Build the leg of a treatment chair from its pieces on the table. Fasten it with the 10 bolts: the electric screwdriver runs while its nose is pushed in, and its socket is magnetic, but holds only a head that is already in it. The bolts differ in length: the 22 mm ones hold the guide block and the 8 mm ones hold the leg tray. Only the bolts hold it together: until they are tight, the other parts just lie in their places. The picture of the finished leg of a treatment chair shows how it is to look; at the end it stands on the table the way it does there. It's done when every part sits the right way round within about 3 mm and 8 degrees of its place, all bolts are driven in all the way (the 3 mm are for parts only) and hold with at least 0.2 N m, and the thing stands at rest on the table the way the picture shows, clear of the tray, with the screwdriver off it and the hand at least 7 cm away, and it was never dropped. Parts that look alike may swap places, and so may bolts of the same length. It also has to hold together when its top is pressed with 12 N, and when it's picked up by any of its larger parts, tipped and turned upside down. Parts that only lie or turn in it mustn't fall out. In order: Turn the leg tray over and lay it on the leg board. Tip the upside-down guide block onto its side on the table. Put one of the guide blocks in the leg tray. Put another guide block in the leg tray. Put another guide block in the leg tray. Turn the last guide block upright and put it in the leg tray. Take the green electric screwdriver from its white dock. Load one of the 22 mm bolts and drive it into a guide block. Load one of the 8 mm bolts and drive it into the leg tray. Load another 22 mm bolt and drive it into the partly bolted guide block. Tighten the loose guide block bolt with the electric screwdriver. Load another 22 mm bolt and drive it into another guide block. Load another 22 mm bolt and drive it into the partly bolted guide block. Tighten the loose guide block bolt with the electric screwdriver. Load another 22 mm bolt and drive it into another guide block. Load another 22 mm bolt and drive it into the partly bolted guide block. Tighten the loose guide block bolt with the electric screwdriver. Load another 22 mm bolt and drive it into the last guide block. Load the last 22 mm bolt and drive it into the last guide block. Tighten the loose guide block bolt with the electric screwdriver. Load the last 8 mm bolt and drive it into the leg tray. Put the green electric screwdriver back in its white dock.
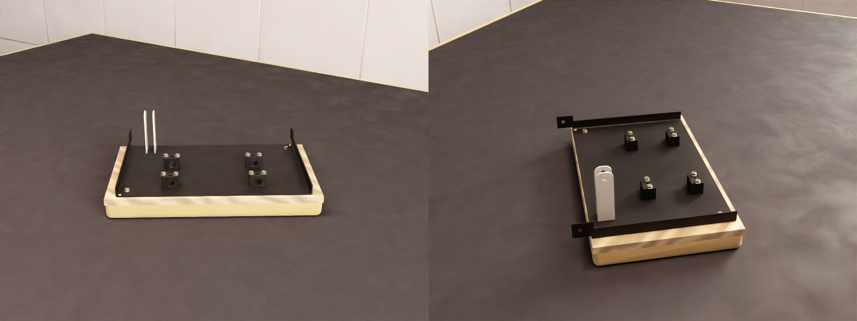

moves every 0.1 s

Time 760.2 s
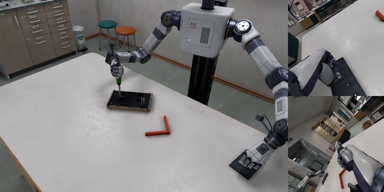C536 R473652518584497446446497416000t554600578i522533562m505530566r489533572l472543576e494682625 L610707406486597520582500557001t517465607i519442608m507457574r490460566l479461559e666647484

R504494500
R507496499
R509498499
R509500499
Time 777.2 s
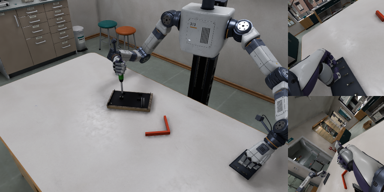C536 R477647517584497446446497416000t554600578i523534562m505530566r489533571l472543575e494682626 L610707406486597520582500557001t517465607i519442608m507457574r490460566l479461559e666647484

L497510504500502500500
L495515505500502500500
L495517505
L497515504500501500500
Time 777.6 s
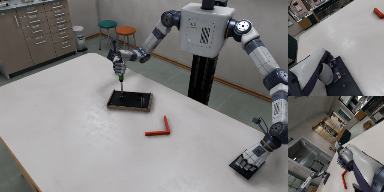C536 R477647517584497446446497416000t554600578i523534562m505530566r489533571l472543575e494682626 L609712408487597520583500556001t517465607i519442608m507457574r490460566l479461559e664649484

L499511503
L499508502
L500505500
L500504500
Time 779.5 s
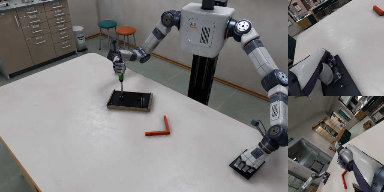C536 R477647517584497446446497416000t554600578i523534562m505530566r489533571l472543575e494682626 L608716409487597520584500555002t518465607i518441608m507457574r490460566l479461559e662651484

Li500501500
hold
hold
hold
hold
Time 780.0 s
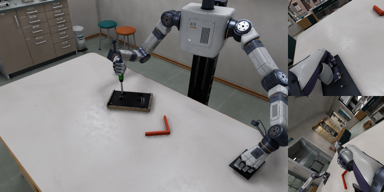C536 R477647517584497446446497416000t554600578i523534562m505530566r489533571l472543575e494682626 L608716409487597520584500555001t518465607i518442608m507457574r490460566l479461559e662651484

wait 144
L500501500
hold
L500502500
Lt500496500i501505500
hold
Lt500496500i501505500
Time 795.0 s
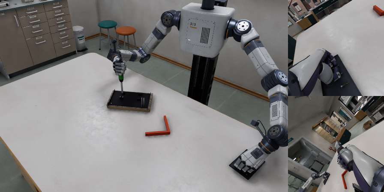C536 R477647517584497446446497416000t554600578i523534562m505530566r489533571l472543575e494682626 L608716409487597520584500555000t518463606i519445608m507457574r490460566l479461559e662651484

Li500504500
Lt500497500
L500501500t500502500i499500500
L500502500t500499498i500502498m500500499
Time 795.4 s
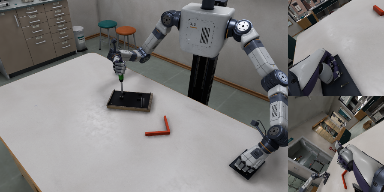C536 R477647517584497446446497416000t554600578i523534562m505530566r489533571l472543575e494682626 L608716409487597520584500555000t518461607i519448608m507457574r490460566l479461559e662651484

Lt500498498i501504498m500500497r500500497l500499498
Ll500500497
Lm500500497r500500497
Lt500497499m500500497r500500497l500500498
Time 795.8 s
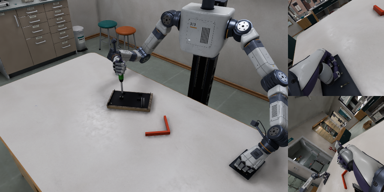C536 R477647517584497446446497416000t554600578i523534562m505530566r489533571l472543575e494682626 L608717409487597520584500555000t518461606i519449608m507457571r490460563l479461557e662651484

Lm500500497l500499498
Lm500500497r500499498
Lm500500497r500499498l500499498
L501500500m500499498
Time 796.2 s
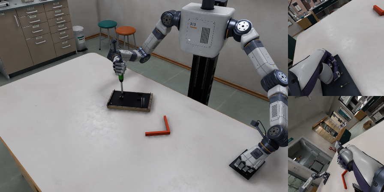C536 R477647517584497446446497416000t554600578i523534562m505530566r489533571l472543575e494682626 L608717409487597520584500555000t518461606i520449608m507457568r490459560l478460555e662651484

L500496500r499499499
L500491500i500503498
L500485500t501496498i501504497m500500499r500499499
R501499501 L500484500t501495498i501505497m500500498r500499498l500499499
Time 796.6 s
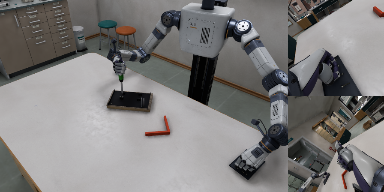C536 R477647517584497446446497416000t554600578i523534562m505530566r489533571l472543575e494682626 L608714409487597520584500555000t517461606i519449608m507456566r490458559l478459554e663650484

L500490500m500500497l500499498
Lr500499498
Lm500499498r500499498
Ll500500499
hold
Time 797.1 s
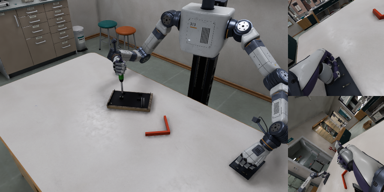C536 R477647518584497446446497416000t554600578i523534562m505530566r489533571l472543575e494682626 L608711409487597520584500555000t518461606i520449608m507455563r490457556l478458551e664649484

hold
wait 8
R501496499 L500498502501500499500
R502491497501501500500 L499496505502498498500
R505485491502502498500 L497494509503496495500
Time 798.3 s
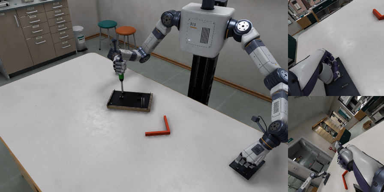C536 R477645517584497446446498416000t554600578i523534562m505530566r489533571l472543575e493681626 L608710410488597522583497556000t518461606i520449608m507455563r490457556l478458551e665649484

R509480485502503495500 L495494514504494493500
R513477476503505491500 L492493519506492491500
R517478469505506487500 L490492522508490489500
R520483465505507484500 L488491524508489488500
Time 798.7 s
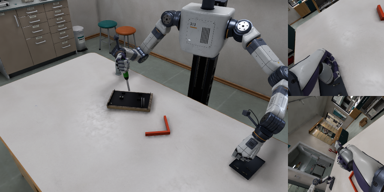C536 R482636506579488440441510420000t554600578i523534562m505530566r489533571l472543575e490680622 L605708418498596529574482564000t518461606i520449608m507455563r490457556l478458551e670646485

R522490463505508483500 L488491524506487488500
R522497462505509482500 L488491524504486489500
R523502462505508482500 L488492524503485490500
R521506465505507484500 L488493521501486492500
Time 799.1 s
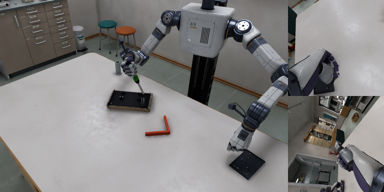C536 R490635492568474432438529427000t554600578i523534562m505530566r489533571l472543575e491681614 L601704427506594534558469576000t518461606i520449608m507455563r490457556l478458551e672643485

R519507469505507486500 L488494519499487494500
R516507473504506487500 L489495516497488496500
R515507477504505488500 L490497515496489498500e504497501
R513509479504505490500 L491498514496490499500
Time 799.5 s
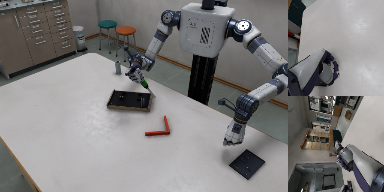C536 R496638481558467426439543433000t554600578i523534562m505530566r489533571l472543575e501687603 L596703433505595531543470585000t518461606i520449608m507455563r490457556l478458551e673642485

R513510480504505491500 L491499513496491499500
R512511481503504491500e520506484 L490500512496492500500
R511511482503504491500e511503489 L490500511496493500500t501496498
R510511483503504492500e506501492 L491500511495493501500
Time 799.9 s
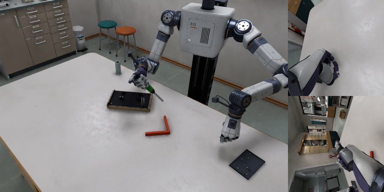C536 R500642474550463421441552438000t554600578i523534562m505530566r489533571l472543575e509689596 L593703437502597526534475591000t518461606i520449608m507455563r490457556l478458551e674643486

R510511485503503493500e507501492 L491500511495493502500
R510512486502503493500e507501493 L492501510495493502500
R509513487502503494500e507501494 L491501510495493502500
R509513488502502494500e506501495 L491501510495494503500
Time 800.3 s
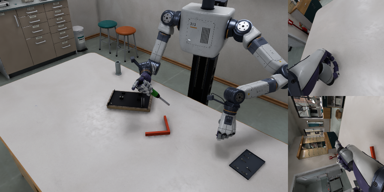C536 R503647468543461419443558442000t554600578i523534562m505530566r489533571l472543575e512689594 L589703441498598519525482595000t518461606i520449608m507455563r490457556l478458551e674645487

R509512489503502494500e505501495 L491501510495494503500
R510512491502502495500e503500497 L492501509495494503500
R509511492502502496500e503500498 L492501509496494503500
R508511493502502496500e503501498 L491501509496495504500
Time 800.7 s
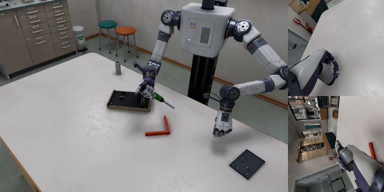C536 R507652464539460417446563444000t554600578i523534562m505530566r489533571l472543575e513689592 L586703444492599513518489598000t518461606i520449608m507455563r490457556l478458551e674647488

R508510493502501496500 L490501509496495504500
R508509494501501497500 L491502510495495505500
R508508496501501498500 L491502510495495505500
R507507497501501498500 L492502510495495505500
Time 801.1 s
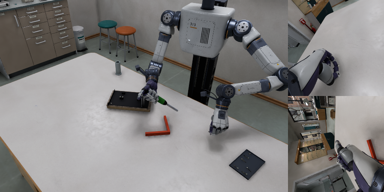C536 R509655462536459416448566446000t554600578i523534562m505530566r489533571l472543575e516690591 L582704448485599505512496599000t518461606i520449608m507455563r490457556l478458551e674650489

R506506498 L491501509496495505500
R505504498 L491502509496495505500
R505504499501500499500 L491502510496495506500
R504503500 L491502510496495506500
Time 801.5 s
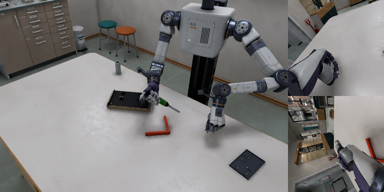C536 R511657462535459416448566446000t554600578i523534562m505530566r489533571l472543575e519691591 L578705451479598500506502600000t518461606i520449608m507455563r490457556l478458551e673654491

R504502500 L492502510496496506500
R503501500 L491502509496496506500e497507504
R502501500 L492502510496496506500
L491502510496495507500
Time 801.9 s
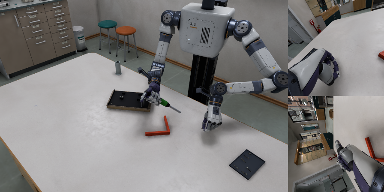C536 R512658462535459416448567446000t554600578i523534562m505530566r489533571l472543575e521691591 L574705455470595492499508600000t518461606i520449608m507455563r490457556l478458551e672657493

L491502511497495507500
L491502510497496507500
L491502511496496507500
L491502511496496507500
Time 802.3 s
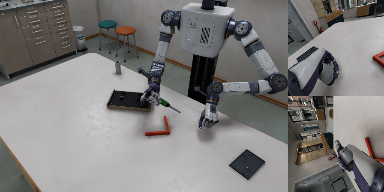C536 R512658462535459416448567446000t554600578i523534562m505530566r489533571l472543575e521691591 L570706458462591486492512599000t518461606i520449608m507455563r490457556l478458551e671662496

L492501512497496508500
L491501511497496508500
L492501512497496509500
L491501512497495509500
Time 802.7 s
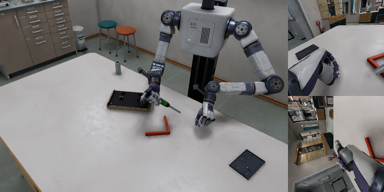C536 R512658462535459416448567446000t554600578i523534562m505530566r489533571l472543575e521691591 L567706463453586480485515598000t518461606i520449608m507455563r490457556l478458551e669667500

L492500512498496509500e496510508
L492500512498496509500
L492500513498496509500
L491500514498496510500
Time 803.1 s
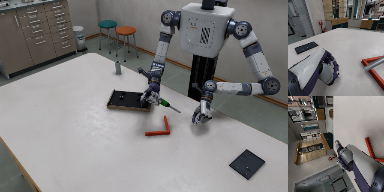C536 R512658462535459416448567446000t554600578i523534562m505530566r489533571l472543575e521691591 L563706467444579475478515596000t518461606i520449608m507455563r490457556l478458551e668671504

L491500513498496510500
L491500514498495511500
L492499514498495511500
L490498515498495511500e493512512
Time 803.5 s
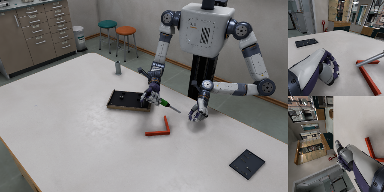C536 R512658462535459416448567446000t554600578i523534562m505530566r489533571l472543575e521691591 L559705472435569469470514594000t518461606i520449608m507455563r490457556l478458551e666676509

L488497514498496511500
L486496513499496510500
L486495511500497508500
L488494507500498505500
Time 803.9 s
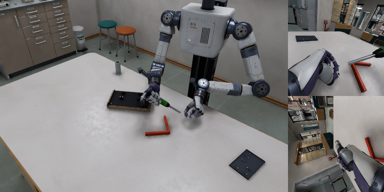C536 R512658462535459416448567446000t554600578i523534562m505530566r489533571l472543575e521691591 L555704477429561465464511593000t518461606i520449608m507455563r490457556l478458551e662681514

L491494503499499503500
L494496501
hold
Li501505496
